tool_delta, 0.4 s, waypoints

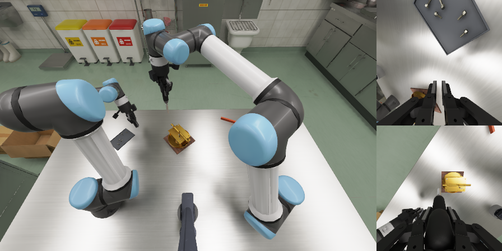R -121 490 589, 0 100 -1, 64 -1 -77, 35. L -342 762 582, 35 86 -37, -23 46 86, 10. Camera 856, 0 80 60, 100 0 0

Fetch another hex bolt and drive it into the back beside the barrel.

R500500499500500500490 L547498485478516547501
